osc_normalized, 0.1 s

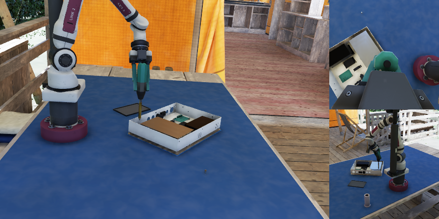R 282 19 192, 8 -46 -88, -98 -18 0, 34. Camera 283 -1167 557, 7 93 -35, 100 -5 8

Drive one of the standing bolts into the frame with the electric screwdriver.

[-0.001, -0.003, -0.031, 0.000, 0.000, 0.000, 0.99]
